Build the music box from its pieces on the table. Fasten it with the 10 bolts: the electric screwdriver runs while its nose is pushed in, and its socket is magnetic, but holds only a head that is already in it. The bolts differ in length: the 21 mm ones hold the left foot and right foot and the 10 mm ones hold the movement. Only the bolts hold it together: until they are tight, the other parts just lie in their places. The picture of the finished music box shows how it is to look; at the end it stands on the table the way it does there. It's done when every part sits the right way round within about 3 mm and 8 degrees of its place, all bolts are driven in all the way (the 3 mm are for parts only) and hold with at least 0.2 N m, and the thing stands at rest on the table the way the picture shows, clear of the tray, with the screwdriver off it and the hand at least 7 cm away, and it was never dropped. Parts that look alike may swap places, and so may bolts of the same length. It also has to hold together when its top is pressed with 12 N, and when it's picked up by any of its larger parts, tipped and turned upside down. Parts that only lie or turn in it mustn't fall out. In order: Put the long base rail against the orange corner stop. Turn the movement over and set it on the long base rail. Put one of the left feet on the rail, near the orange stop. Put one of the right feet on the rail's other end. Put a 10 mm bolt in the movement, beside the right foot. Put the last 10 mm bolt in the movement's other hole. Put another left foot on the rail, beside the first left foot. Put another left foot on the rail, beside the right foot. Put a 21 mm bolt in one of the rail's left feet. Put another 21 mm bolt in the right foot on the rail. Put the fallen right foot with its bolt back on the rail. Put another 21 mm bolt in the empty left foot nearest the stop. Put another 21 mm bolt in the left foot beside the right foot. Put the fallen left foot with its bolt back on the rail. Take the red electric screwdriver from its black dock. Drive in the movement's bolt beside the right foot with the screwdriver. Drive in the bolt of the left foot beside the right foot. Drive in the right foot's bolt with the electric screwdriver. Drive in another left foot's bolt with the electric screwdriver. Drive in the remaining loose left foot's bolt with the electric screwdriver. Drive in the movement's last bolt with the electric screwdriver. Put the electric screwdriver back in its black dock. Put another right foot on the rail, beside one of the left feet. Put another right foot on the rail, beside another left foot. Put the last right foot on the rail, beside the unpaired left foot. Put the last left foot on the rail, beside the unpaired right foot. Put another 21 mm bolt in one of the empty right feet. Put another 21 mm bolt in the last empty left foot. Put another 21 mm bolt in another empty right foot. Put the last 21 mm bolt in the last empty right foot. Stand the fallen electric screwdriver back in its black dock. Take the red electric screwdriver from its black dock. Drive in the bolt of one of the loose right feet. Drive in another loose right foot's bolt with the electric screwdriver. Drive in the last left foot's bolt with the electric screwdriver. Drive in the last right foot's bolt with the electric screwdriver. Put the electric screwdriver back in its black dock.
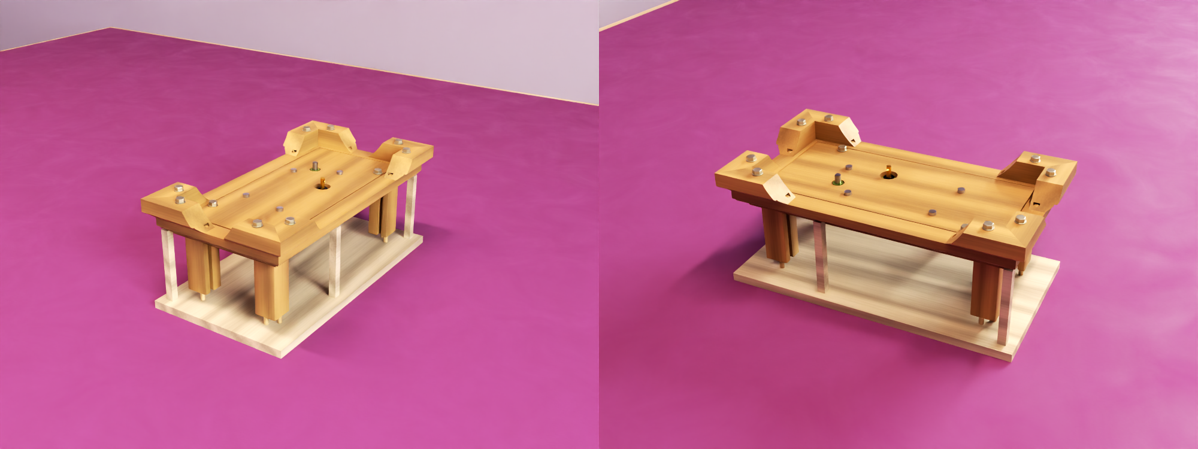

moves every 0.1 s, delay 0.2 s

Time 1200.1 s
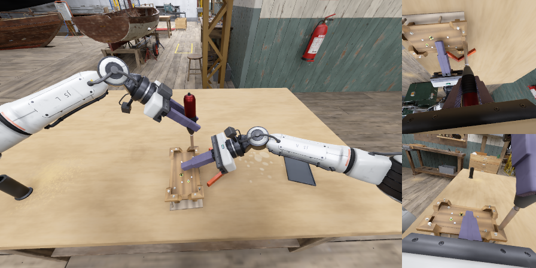C543 R480612322411545492491500600000e600568284 L493582344572569512484500599036e392552285

hold
hold
L500508501
hold
L500509501
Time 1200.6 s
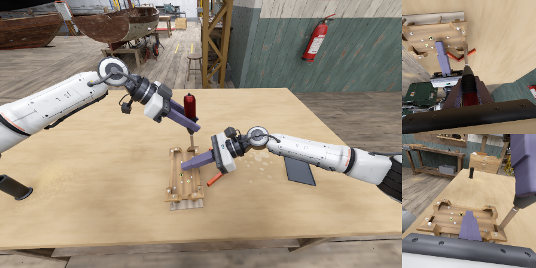C543 R480612322411545492491500600000e600568284 L492582344572569512484499599036e392552285

hold
hold
hold
hold
hold
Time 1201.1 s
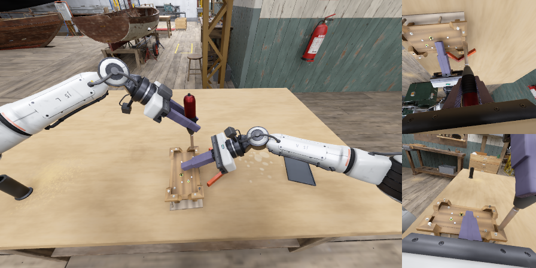C543 R480612322411546492491500600000e600568284 L492582344572569512484500599036e392552285

L501509500
hold
hold
hold
hold
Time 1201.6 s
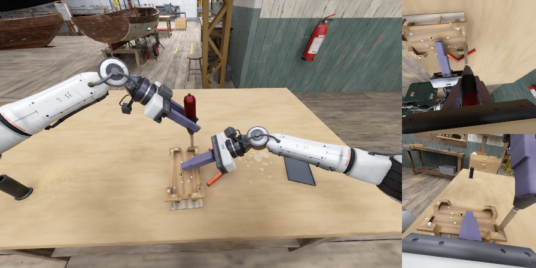C543 R480612322411546492491500600000e600568284 L493582344571569512484499599036e392552285

L500509501
hold
hold
hold
hold
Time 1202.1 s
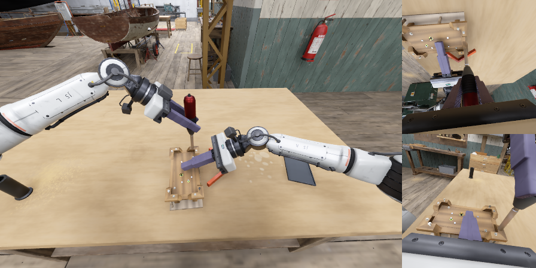C543 R480612322411546492491500600000e600568284 L493582344572569512484500599036e392552285

hold
L500509500
hold
hold
hold
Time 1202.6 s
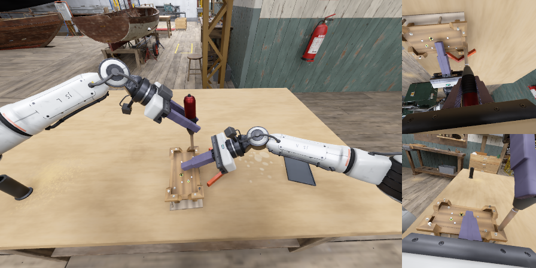C543 R480612322411546492491500600000e600568284 L492583344572569512484499599036e392552284

hold
hold
hold
hold
Le502509500
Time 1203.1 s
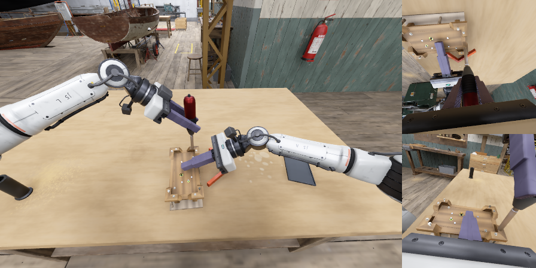C543 R480612322411546492491500600000e600568284 L492583344572569512484499599036e392552284

hold
hold
hold
hold
hold
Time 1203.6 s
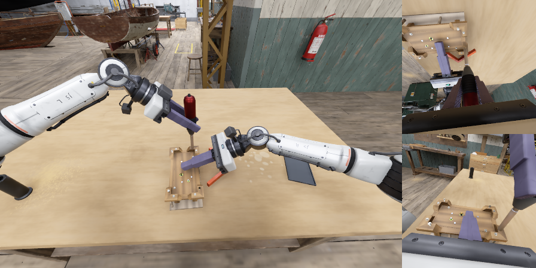C543 R480612322411546492491500600000e600568284 L492582344572569512484499599036e392554285

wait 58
L500506501
L500502501
L500499501
L500497501
L500495500
L500491500
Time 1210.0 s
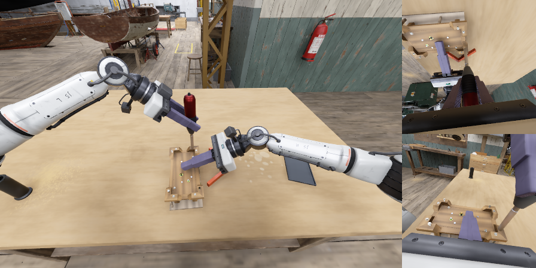C543 R480612322411545492491500600000e600568284 L493581344572569511484500599036e392553285

L498488500
L495490499
L485495496
L474495492500500501500
L466497490
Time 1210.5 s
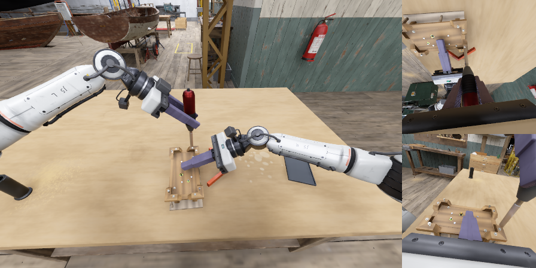C543 R480612322411545492491500600000e600568284 L491578343571569512484500599036e390551283

L464500490
L471502493
L482501495
L492500498
hold
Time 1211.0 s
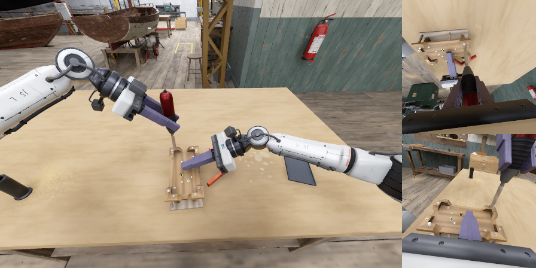C544 R480612322411545492491500600000e600568284 L475577338571569512484499599036e380551275

L500500501500500501500
hold
L500499500
hold
hold
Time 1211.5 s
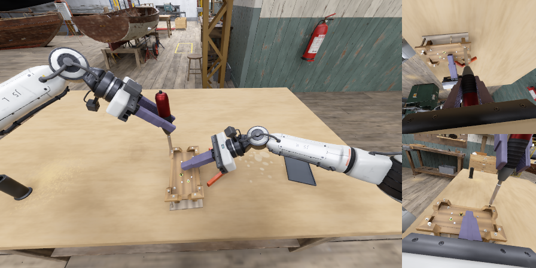C544 R480612322411545492491500600000e600568284 L474577338570570512485499599036e380551275

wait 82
L500501501
L500502501
L500502500
L500502500
L500502500
L500501500
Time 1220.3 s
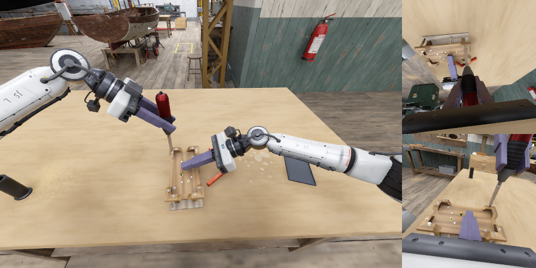C544 R480612322411545492491500600000e600568284 L474578338570570512485499599036e380552274

L499501500
L499501500
L500501500
L500502500
hold
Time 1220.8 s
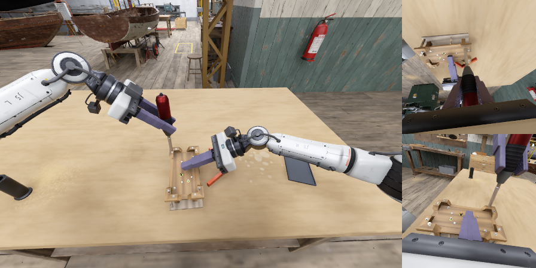C544 R480612322411545492491500600000e600568284 L474579338570570512485499599036e380552274

hold
hold
hold
hold
hold
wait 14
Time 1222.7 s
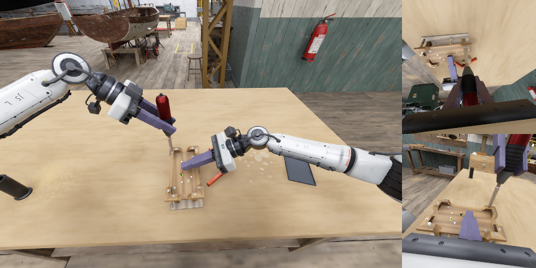C543 R480612322411545492491500600000e600568284 L474579338571570512484499599036e380552274

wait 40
L500502500500506500500
L500502498500512500500
L500501498500515500500
L499499497500516500500
L499500497500516501500
L500500498500516501500
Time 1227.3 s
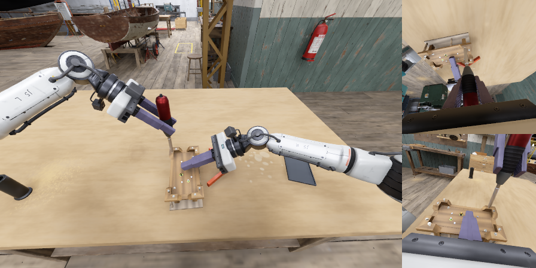C544 R480612322411545492491500600000e600568284 L474580337572570499503499600036e385553279

L500500498500516500500
L499500497500515500500
L499500498501510500500
hold
hold
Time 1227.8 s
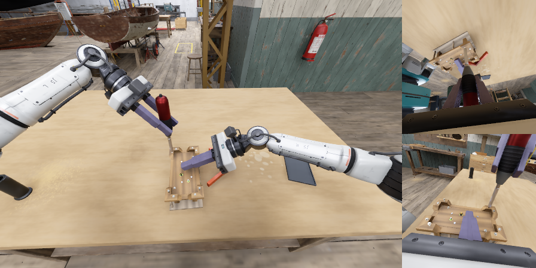C544 R480612322411545492491500600000e600568284 L473580335568570478532499595036e394552286

hold
hold
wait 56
L500500501500500501500
L500503500
L501505500
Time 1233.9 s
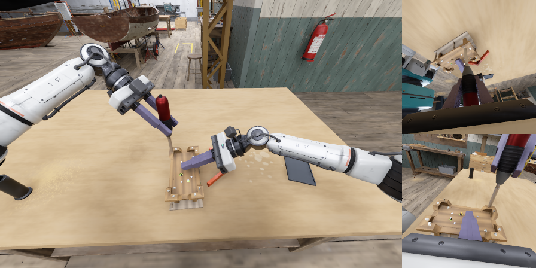C543 R480612322411545492491500600000e600568284 L473580335568570477533499594036e394552286

L500507500
L500507500
hold
hold
L500505501
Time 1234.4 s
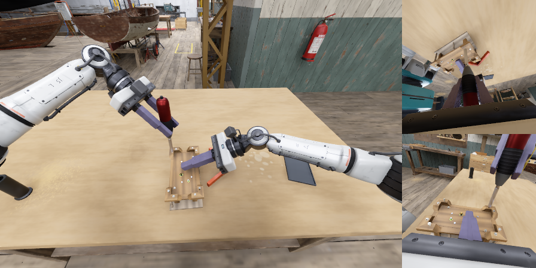C543 R480612322411545492491500600000e600568284 L473581335568570478533499594036e394552286

L500506501
hold
hold
hold
hold
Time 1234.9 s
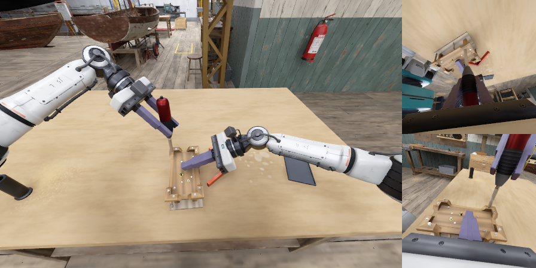C543 R480612322411545492491500600000e600568284 L473581335568570477533499594036e394552286

hold
hold
hold
hold
hold
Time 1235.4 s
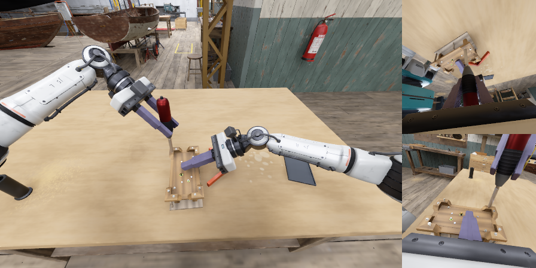C543 R480612322411545492491500600000e600568284 L473581335568570477533499594036e394552286

L500506500
hold
L500506500
L500506501
hold
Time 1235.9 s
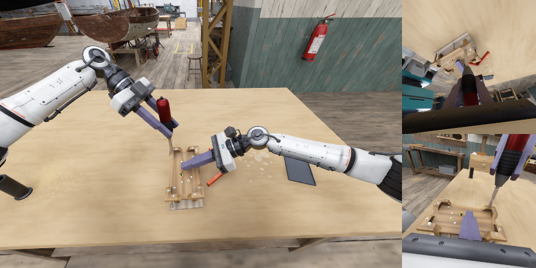C543 R480612322411545492491500600000e600568284 L473581335568570478533499594036e394552286

L500506500
L500506500
hold
L500507501
hold
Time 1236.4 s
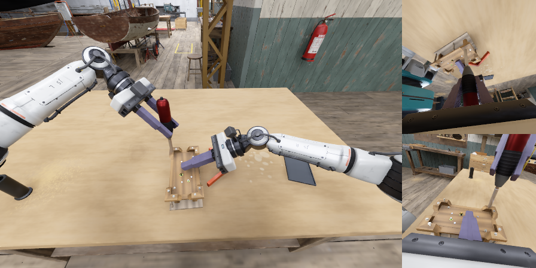C543 R480612322411545492491500600000e600568284 L473581335568570478533499594036e394552286

hold
hold
hold
hold
L500507500
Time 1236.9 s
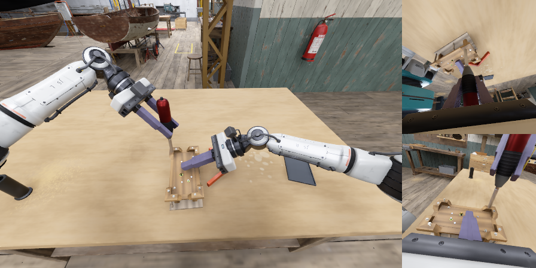C543 R480612322411545492491500600000e600568284 L473582335568570477533499594036e394553286

hold
hold
hold
hold
L500507500
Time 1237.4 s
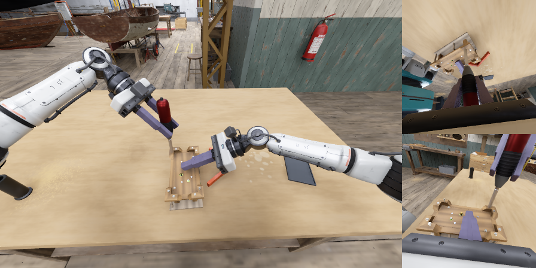C543 R480612322411545492491500600000e600568284 L473582335568570478533499594036e394553286

hold
hold
hold
L500507501
hold
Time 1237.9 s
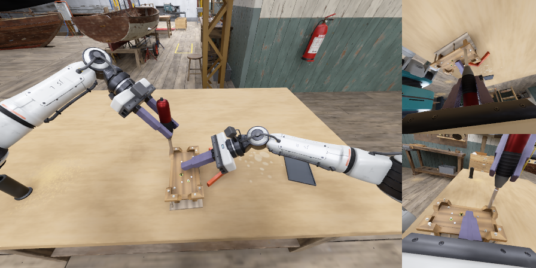C543 R480612322411545492491500600000e600568284 L473582335568570478533498594036e394553286

hold
L500507500
hold
L500507500
hold
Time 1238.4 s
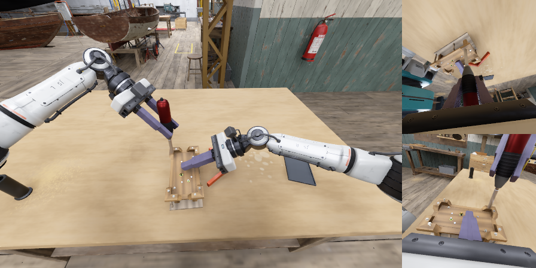C543 R480612322411546492491500600000e600568284 L473582335568570478533499594036e394553286

hold
L500507500
hold
hold
hold
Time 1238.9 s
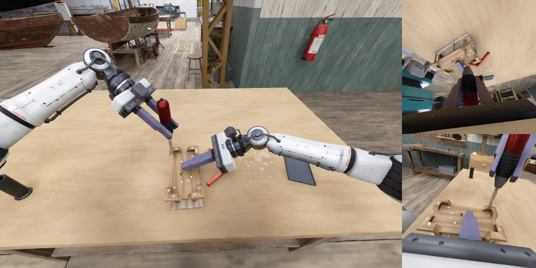C543 R480612322411546492491500600000e600568284 L473582335568570478533498594036e394553286

Le500498500
L501507500
hold
L500508500
hold
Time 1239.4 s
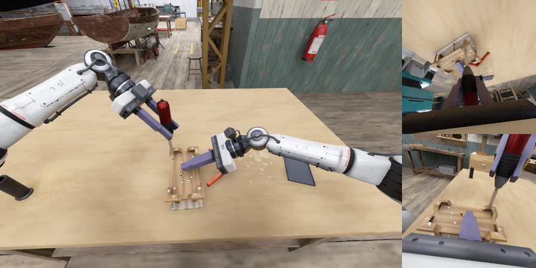C543 R487605322411545492491500600000e607561286 L480576336568570478532498595036e401545285

hold
hold
hold
L500507500
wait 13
L500508500
hold
hold
hold
hold
hold
hold
hold
hold
L501507500
hold
hold
L500507500
hold
hold
hold
hold
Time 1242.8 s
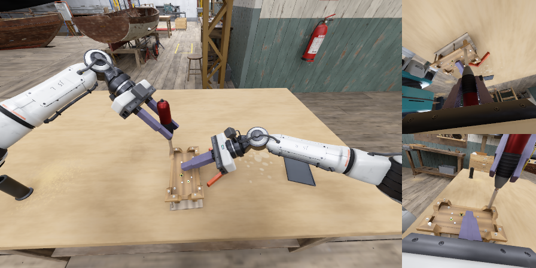C543 R487605322411545492491500600000e607561286 L480576336568570478532498595036e400545285

hold
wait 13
L500504500
L500503500
hold
hold
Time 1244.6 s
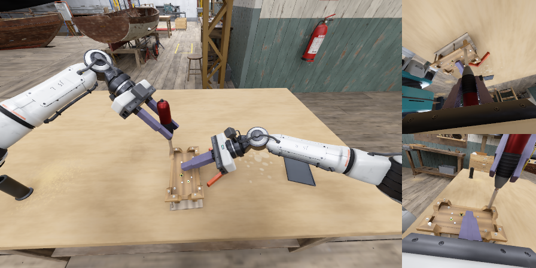C543 R487605322411545492491500600000e607561286 L480576336568570478532499595036e400545285

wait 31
L500506500
L500507500
L500507500
L500507500
hold
hold
L500508501
hold
hold
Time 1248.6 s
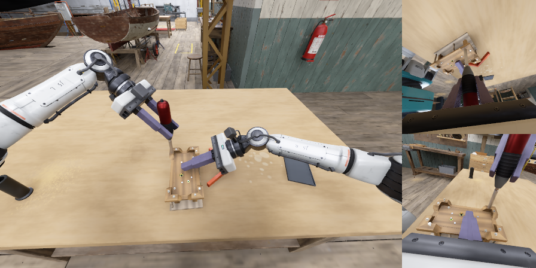C543 R487605322411545492491500600000e607561286 L480576336568570478532498595036e401545285

L501507500
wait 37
L500507500
L500506500
L500504500
L500502500
L500500500
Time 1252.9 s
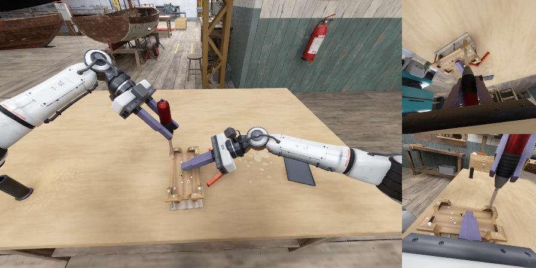C543 R487605322411545492491500600000e607561286 L480576336568570478532499595036e400545285

L500500500
L500500500
L500500500
hold
hold
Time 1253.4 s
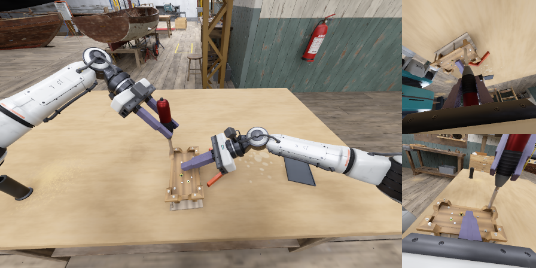C543 R487605322411545491491500600000e607561286 L480575336568570478532499595036e401545285

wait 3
L500502500
L500504500
L500505500
L500506500
L500506500
L500506500
L500506500
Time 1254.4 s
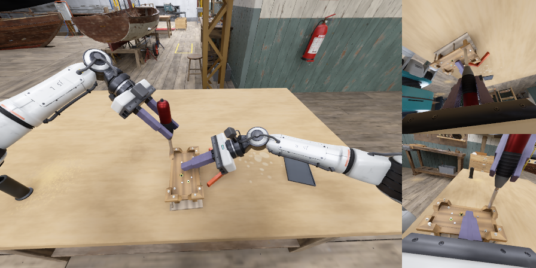C543 R487605322411545492491500600000e607561286 L480576336568570479531498595036e400545285

L500506500
L500507500
hold
hold
hold
hold
hold
L500508500
hold
hold
L500507500
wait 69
L500506501
L500503501
L500500500
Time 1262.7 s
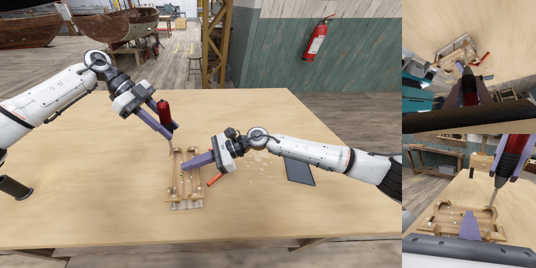C543 R487605322411545492491500600000e607561286 L480576336568570478532498595036e400545285

L500497500
L500495500
L500493501
L500489500
L500489499
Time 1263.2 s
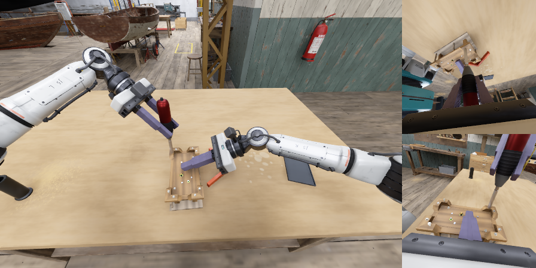C543 R487605322411545491491500600000e607561285 L480574336568570478532499595036e401544285

L500494496
L501495489
L502494480
L502495471
L502498465
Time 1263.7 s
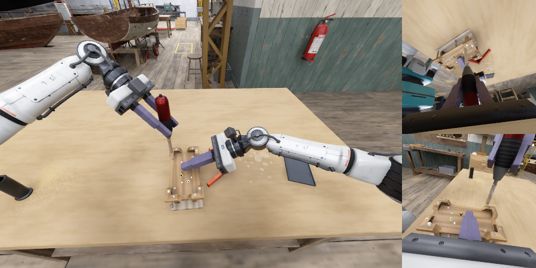C543 R487605322411545492491500600000e607561285 L481570330568570478532499595036e397544283

L502499462
L502499462
L503499462
L503500463
L502500466
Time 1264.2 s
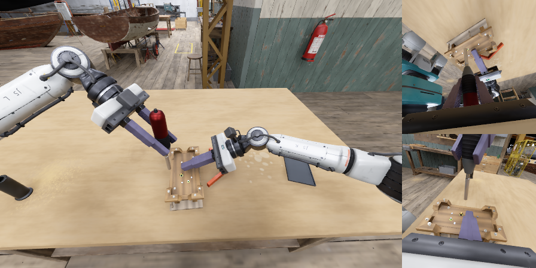C543 R487605322411545492491500600000e607561285 L482570310568570479532499595036e387545273

L501500473
L501500483
L501500491
L500500496
hold
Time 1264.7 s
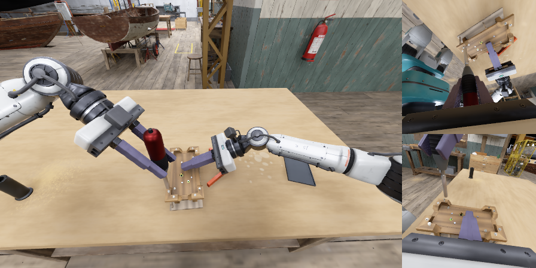C543 R487605322411545492491500600000e607561286 L484570297568570478532499595036e382545267

hold
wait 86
L500500500
L501502499
L501503499
L500503500
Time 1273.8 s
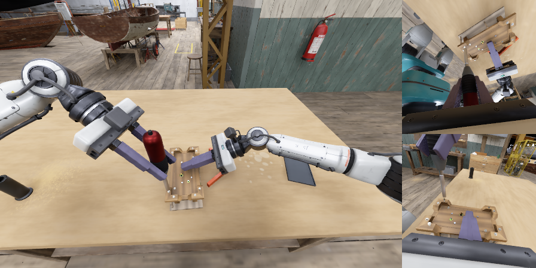C543 R487605322411545492491500600000e607561285 L484571297568570478532499595036e382546267

hold
L500502501
hold
L500501500
L499501500
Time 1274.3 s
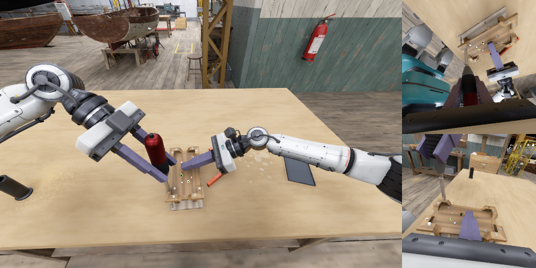C543 R487605322411545492491500600000e607561286 L484572297568570478532499595036e382546267

L499502500
L500502501
hold
hold
L500500500
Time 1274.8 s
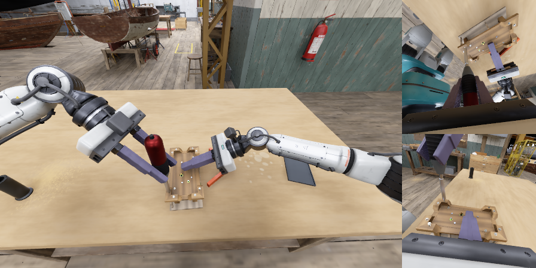C543 R487605322411545492491500600000e607561286 L484573297568570478532499595036e381546267

hold
hold
hold
hold
hold
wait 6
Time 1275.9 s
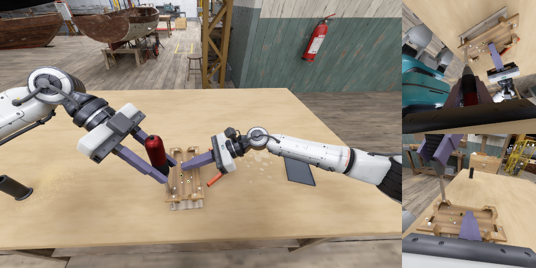C543 R487605322411545492491500600000e607561286 L484573297568570478532499595036e381547266

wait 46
L500502501
L500503501
L499504501
hold
hold
L500504501
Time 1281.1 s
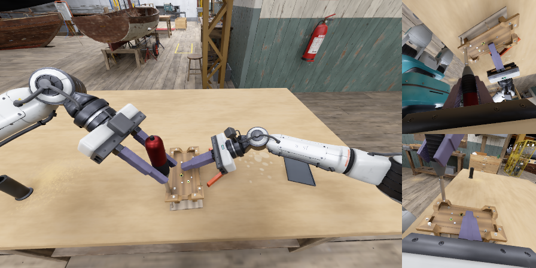C543 R487605322411545492491500600000e607561286 L484574297568570478532499595036e381547266

hold
hold
L499504501
hold
hold
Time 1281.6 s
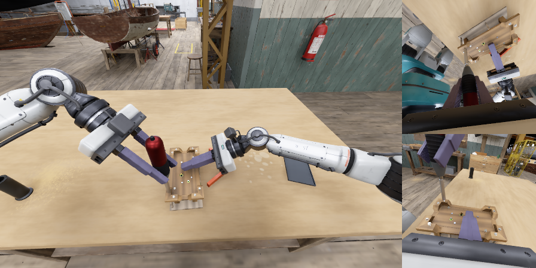C543 R487605322411545492491500600000e607561286 L484574297568570478532499595036e381547267

hold
hold
hold
hold
L500504501
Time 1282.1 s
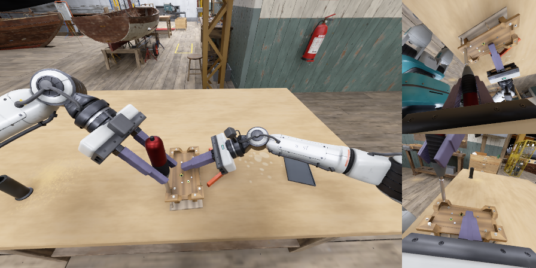C543 R487605322411545492491500600000e607561286 L484574297568570478532499595036e381547266

hold
L500504501
hold
L499504500
hold
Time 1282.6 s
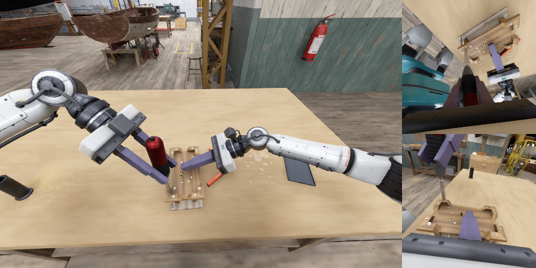C543 R487605322411545492491500600000e607561286 L484574297568570478532499595036e381547267

L500504501
L500505501
hold
hold
hold
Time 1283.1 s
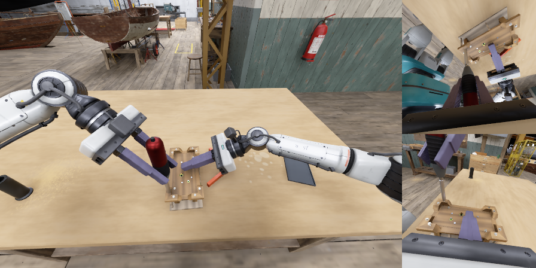C543 R487605322411545492491500600000e607561286 L484575297568570478532499595036e381547266

hold
hold
hold
hold
Le501506499
